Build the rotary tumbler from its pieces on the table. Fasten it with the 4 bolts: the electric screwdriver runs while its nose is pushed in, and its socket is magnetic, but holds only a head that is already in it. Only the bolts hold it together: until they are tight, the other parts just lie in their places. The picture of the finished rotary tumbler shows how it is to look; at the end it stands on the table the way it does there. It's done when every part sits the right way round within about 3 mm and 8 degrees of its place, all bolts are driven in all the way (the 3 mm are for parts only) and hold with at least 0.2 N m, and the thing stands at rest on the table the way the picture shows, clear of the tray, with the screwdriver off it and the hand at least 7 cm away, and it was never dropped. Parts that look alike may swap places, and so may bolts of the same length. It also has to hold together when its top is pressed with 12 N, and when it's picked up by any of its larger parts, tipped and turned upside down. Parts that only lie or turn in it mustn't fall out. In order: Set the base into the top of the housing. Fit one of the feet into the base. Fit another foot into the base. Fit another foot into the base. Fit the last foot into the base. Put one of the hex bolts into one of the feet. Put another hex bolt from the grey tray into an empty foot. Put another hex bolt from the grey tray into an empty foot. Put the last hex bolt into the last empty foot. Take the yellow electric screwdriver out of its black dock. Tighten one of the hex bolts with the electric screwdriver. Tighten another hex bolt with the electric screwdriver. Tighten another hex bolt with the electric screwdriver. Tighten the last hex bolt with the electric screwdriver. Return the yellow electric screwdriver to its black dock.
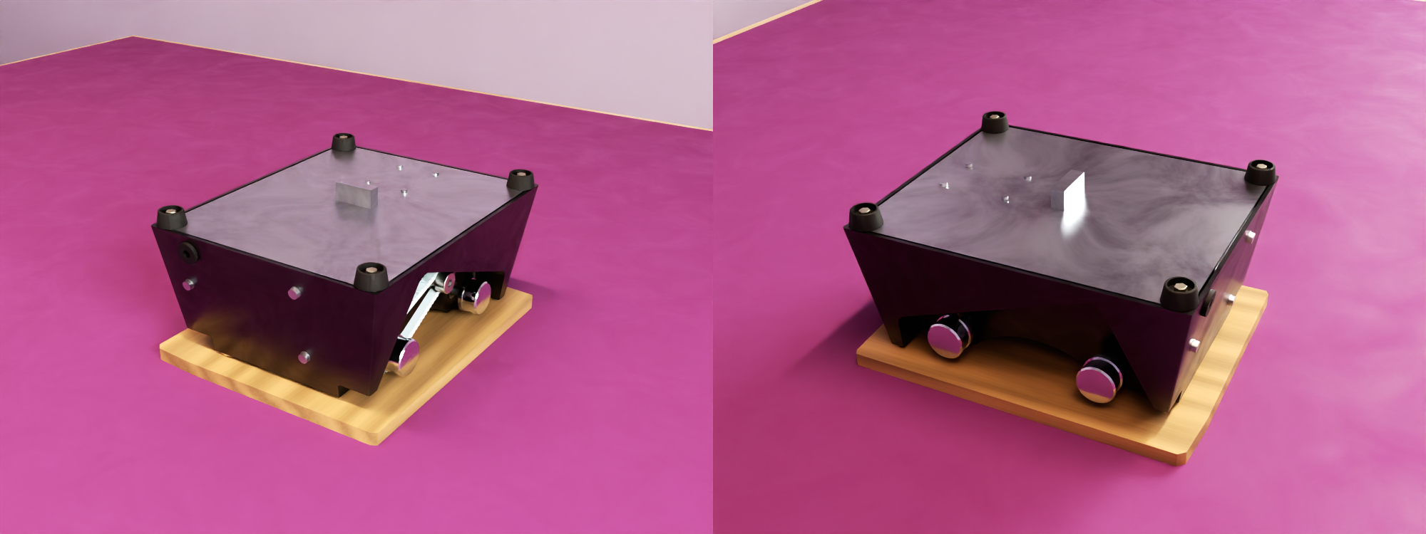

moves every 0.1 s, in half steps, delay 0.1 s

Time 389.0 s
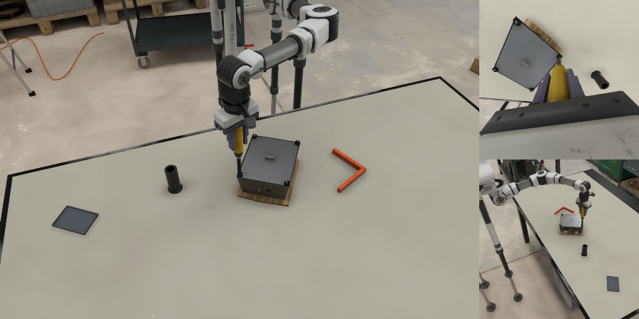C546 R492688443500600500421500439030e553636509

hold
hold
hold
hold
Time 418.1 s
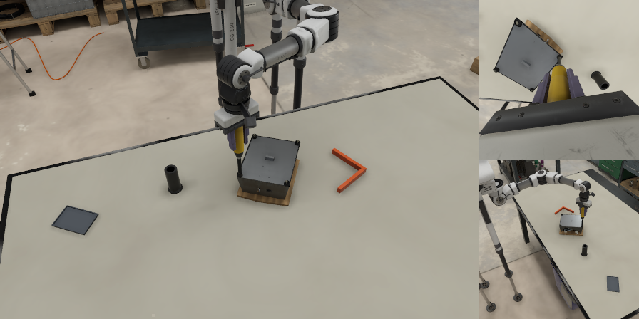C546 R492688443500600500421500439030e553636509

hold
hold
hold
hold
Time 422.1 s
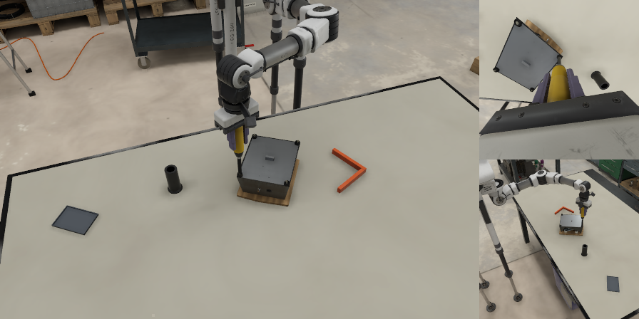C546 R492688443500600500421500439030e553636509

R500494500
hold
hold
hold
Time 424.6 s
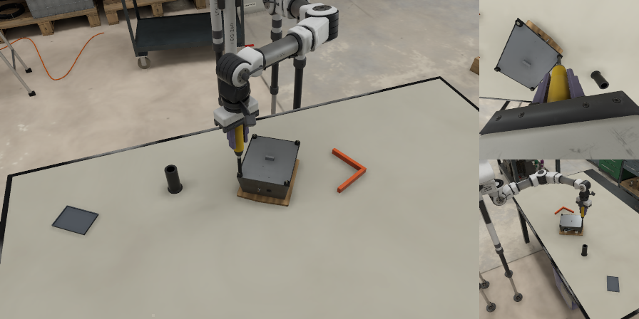C546 R492687443501600500421500439030e552635509

R500504500
R500504500
R500502500
R500504500
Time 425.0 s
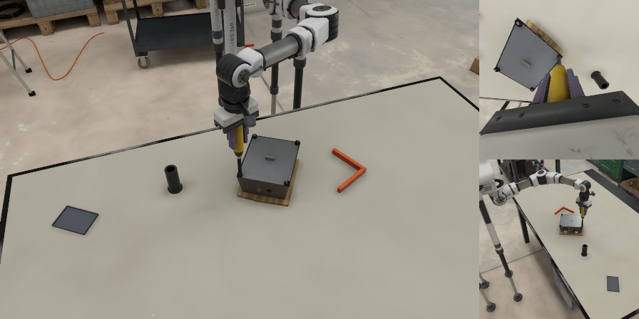C546 R492687443501600500421500439030e552635509

hold
hold
hold
hold
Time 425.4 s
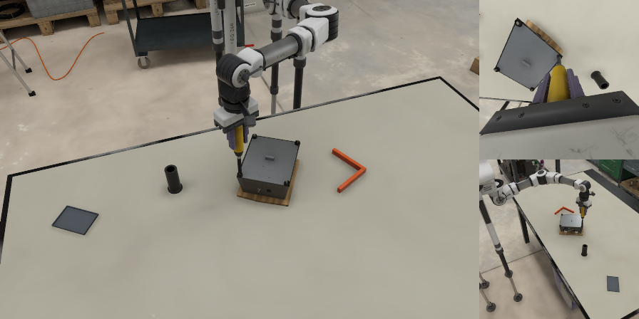C546 R492687443501600500421500439030e552635509

hold
hold
hold
hold
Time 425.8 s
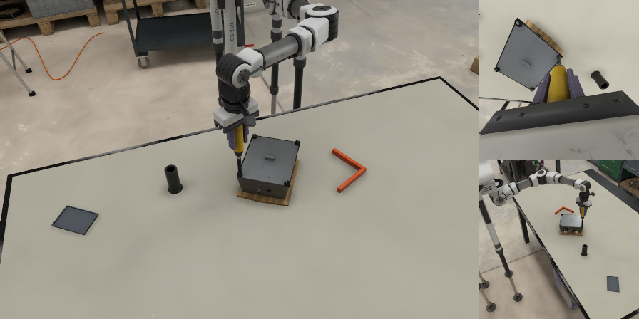C546 R492687443501600500421500439030e552635509

hold
hold
R500506500
R500510500
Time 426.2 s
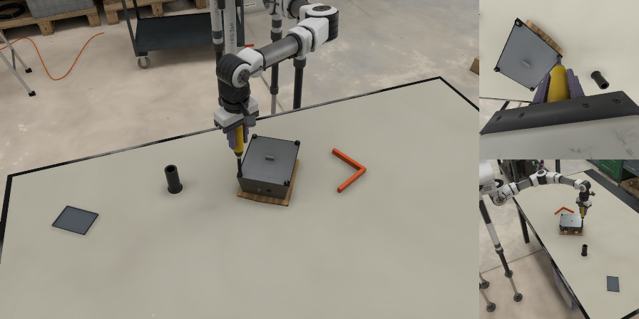C546 R492687443501600500421500439030e552635509

R500512500
hold
hold
R502510499
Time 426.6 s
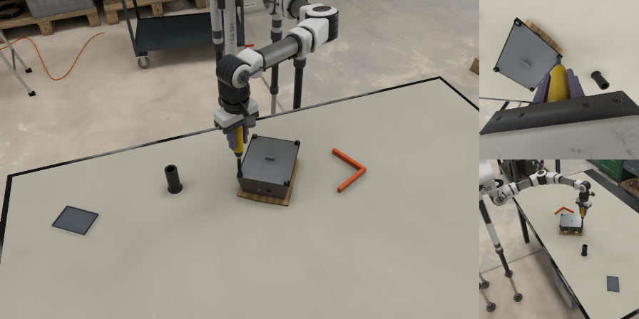C546 R492688443501600500421500439030e552636509

hold
hold
hold
hold
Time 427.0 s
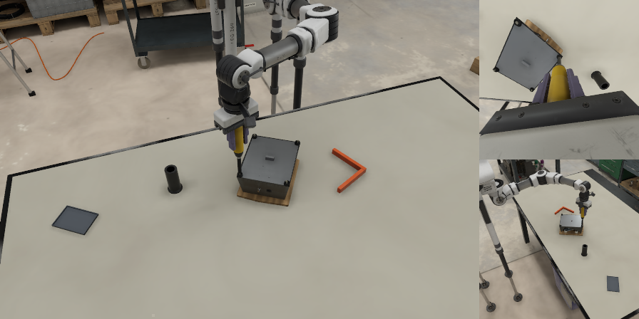C546 R492688443501600500421500439030e553636509

hold
hold
R502510499
hold
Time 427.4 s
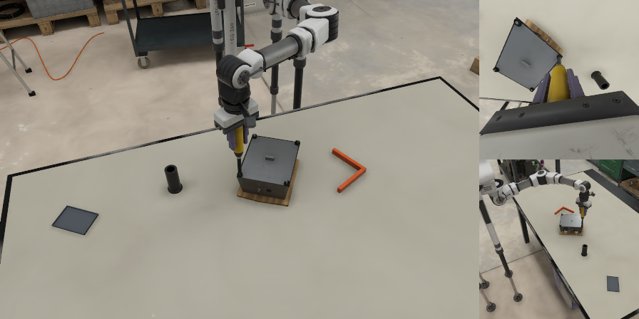C546 R492688443500600500421500439030e553636509

hold
hold
hold
hold
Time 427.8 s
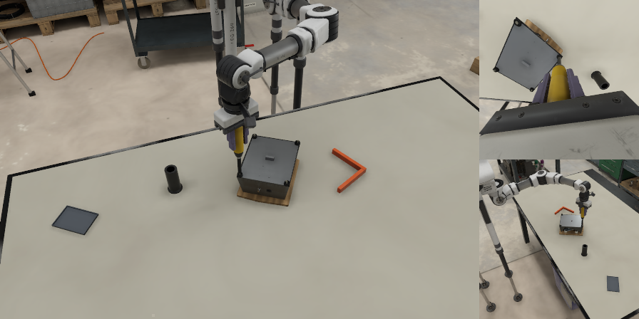C546 R492688443500600500421500439030e553636509

hold
R502510499
hold
hold
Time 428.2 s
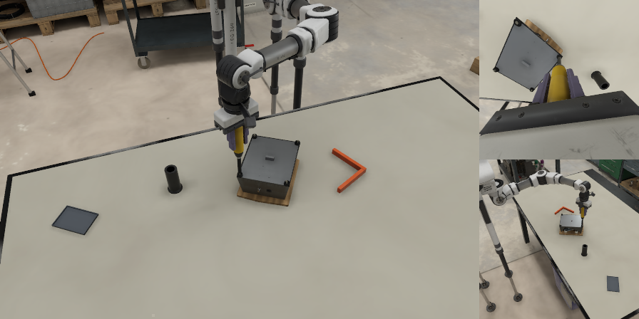C546 R492688443500600500421500439030e553636509

hold
hold
hold
R502512499
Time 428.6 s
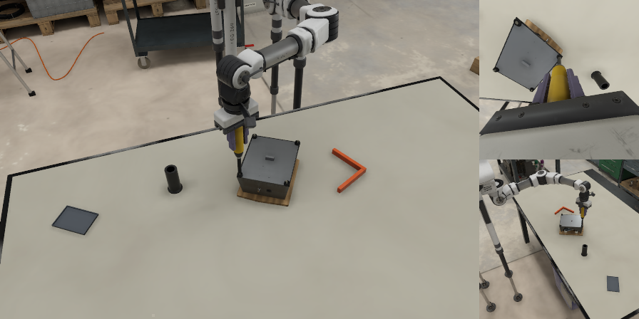C546 R492688443500600500421500439030e553636509

hold
R502510499
hold
hold
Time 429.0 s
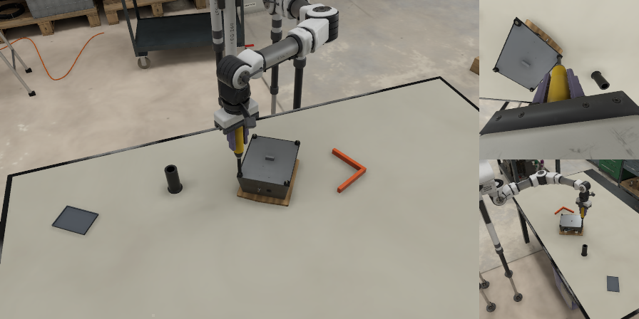C546 R492688443500600500421500439030e553636509

hold
hold
hold
hold
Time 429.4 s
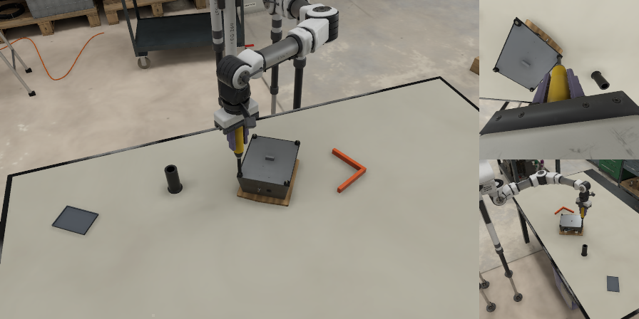C546 R492688443500600500421500439030e553636509

hold
hold
hold
hold
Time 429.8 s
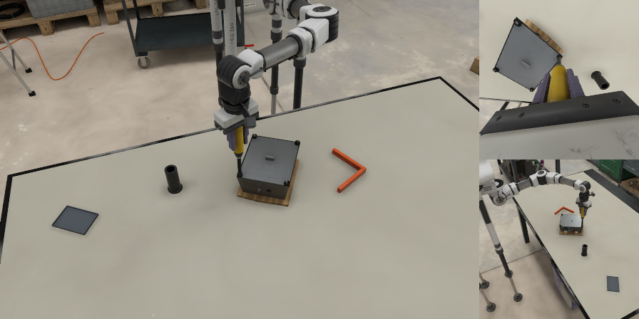C546 R492688443500600500421500439030e553636509

hold
hold
hold
hold
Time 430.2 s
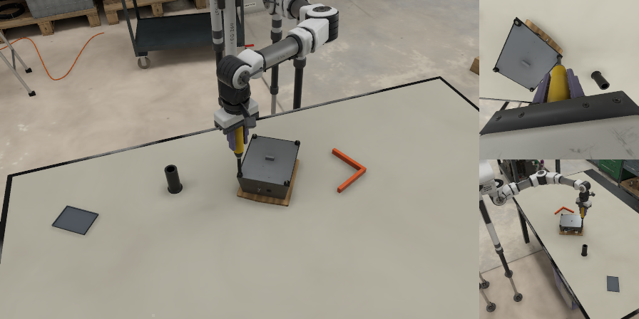C546 R492688443500600500421500439030e553636509

hold
hold
hold
hold
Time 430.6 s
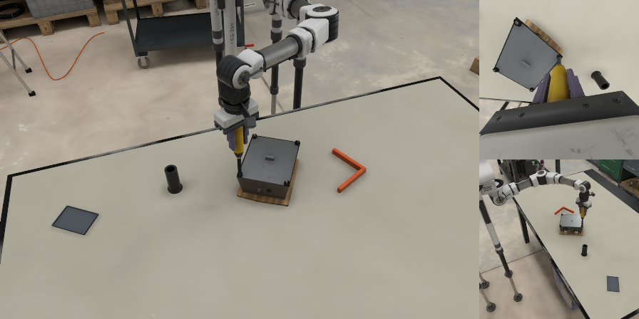C546 R492688443500600500421500439030e553636509

hold
R502502499
R502488499
R503480495
R505474490
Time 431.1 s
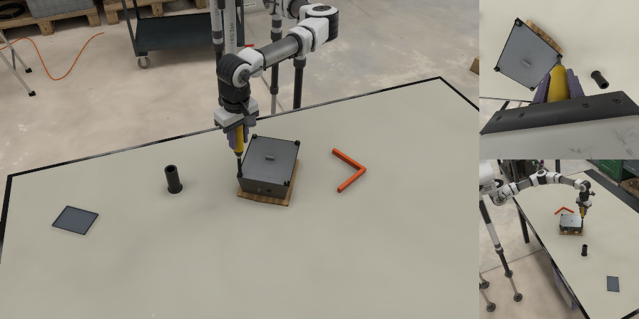C546 R492687443501600500421500439030e552635509

R508476488
R511488485
R511498488
hold
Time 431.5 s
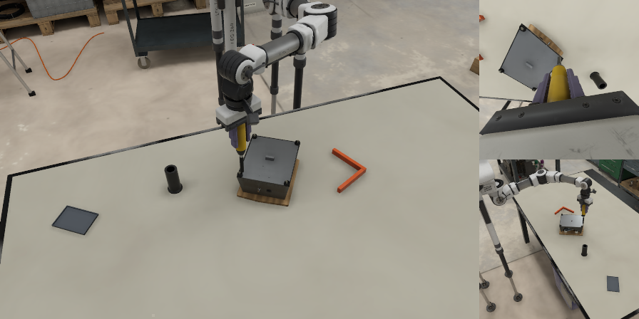C546 R494684440501600500421500439030e551634509

hold
R500498500
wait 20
R498498501
R492498512
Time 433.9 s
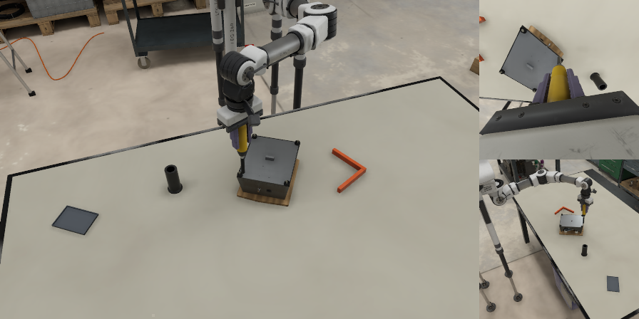C546 R494684439501600500421500439030e551634509

R484496524
R484498521
R491500511
R498504501
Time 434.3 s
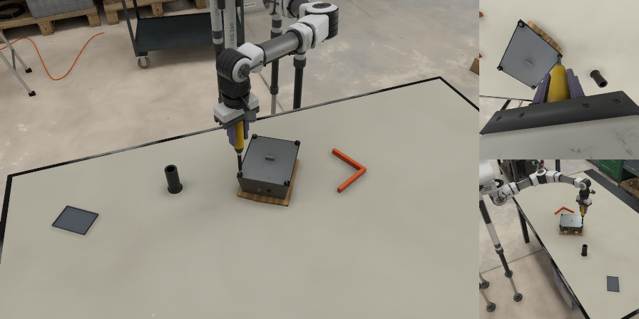C546 R492684443501600499421500439030e552633510

R500504500
hold
R500500500
hold
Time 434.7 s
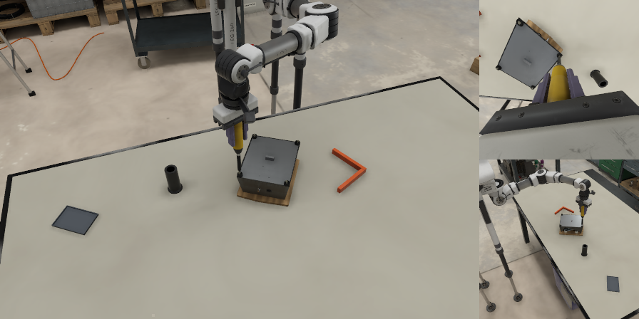C546 R492685443501600500421500439030e552634509

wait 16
R501500502
hold
R500502500
hold
hold
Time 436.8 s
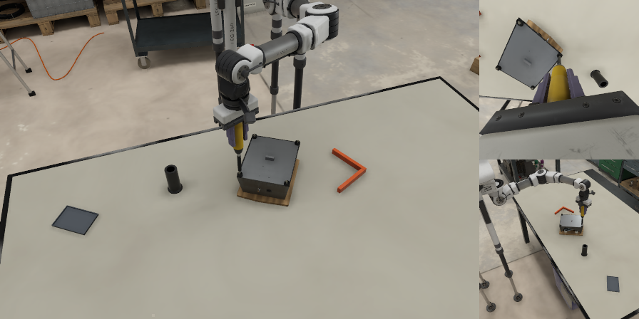C546 R492685443501600500421500439030e552634509

R500500500
R501504502
hold
R500502500
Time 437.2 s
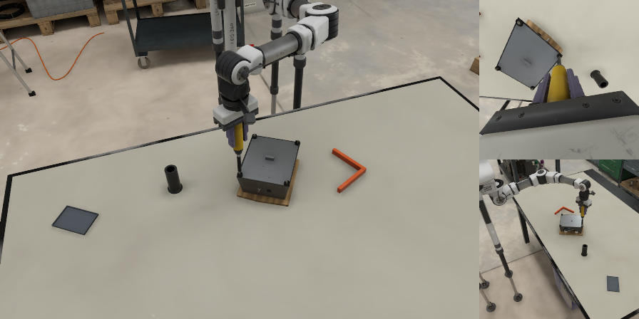C546 R492686443501600500421500439030e552634509

hold
hold
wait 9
R499500498
R497502497
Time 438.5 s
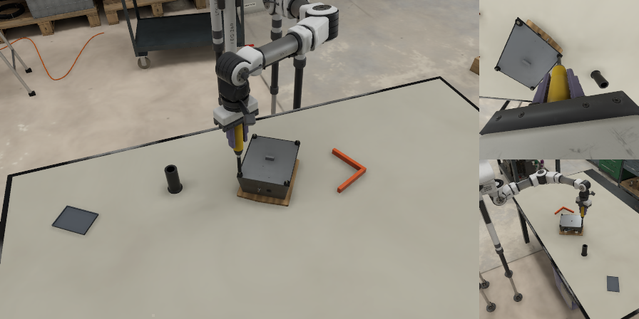C546 R492686443501600500421500439030e552635509

hold
R500502500
R500502500
R500504500
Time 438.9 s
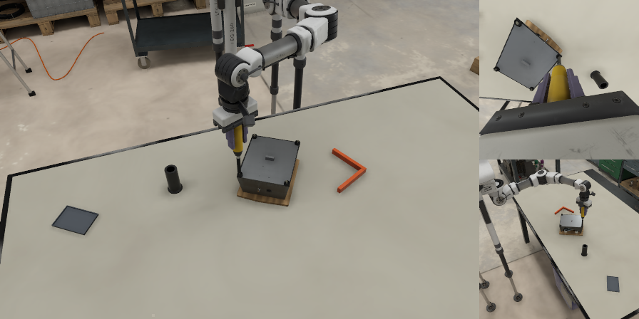C546 R491687443501600500421500439030e552635509

hold
R500502500
hold
R500500500
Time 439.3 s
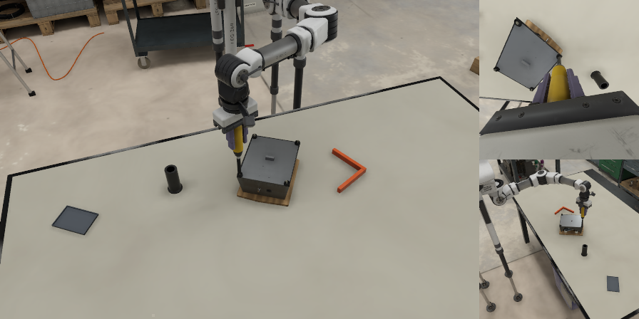C546 R492687443501600500421501439030e552635509

hold
hold
hold
hold
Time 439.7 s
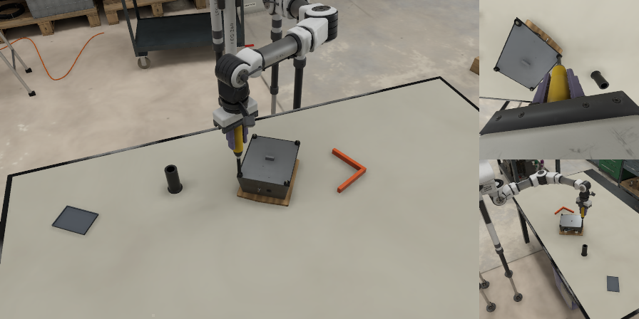C546 R492687443501600500421501439030e552635509

hold
hold
hold
hold
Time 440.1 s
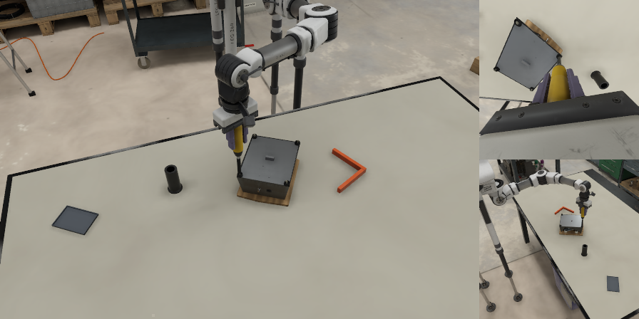C546 R492687443501600500421501439030e552635509

hold
hold
hold
hold
hold
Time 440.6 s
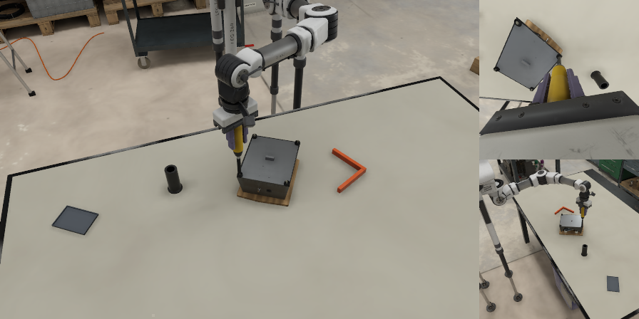C546 R492687443501600500421501439030e552635509

hold
hold
hold
hold
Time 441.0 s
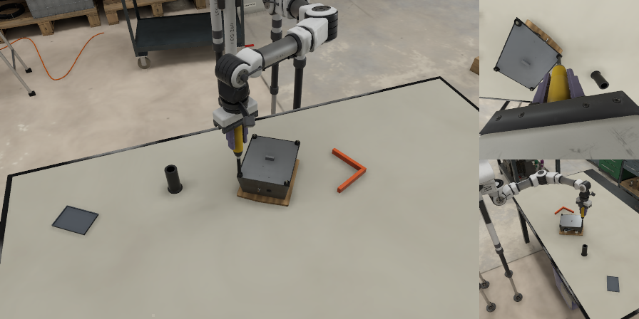C546 R492687443501600500421501439030e552635509

hold
R502500499
R503500500
hold
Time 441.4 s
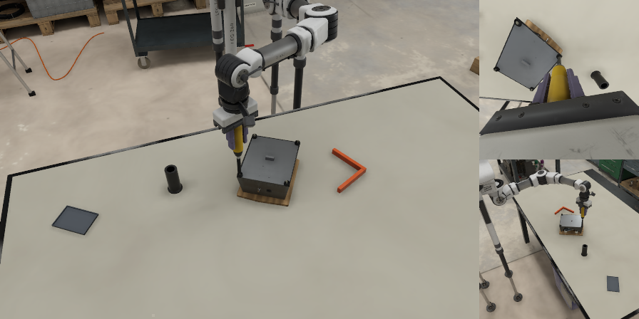C546 R492687443501600500421501439030e552635509

hold
hold
hold
hold
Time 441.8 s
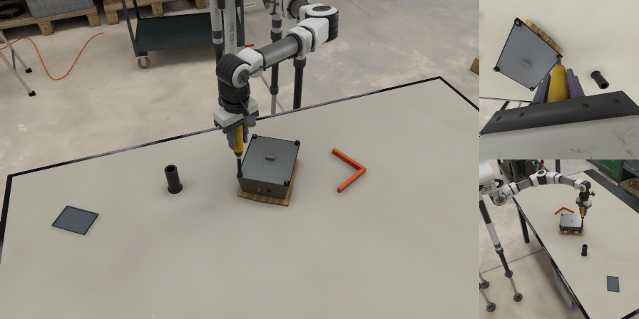C546 R492687443501600500421500439030e552635509

hold
hold
hold
hold
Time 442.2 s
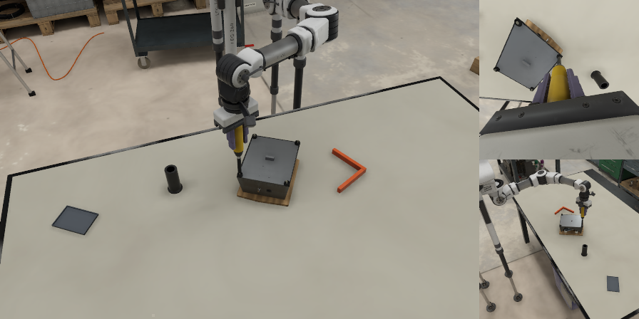C546 R492687443501600500421500439030e552635509

hold
hold
hold
hold
R500498500
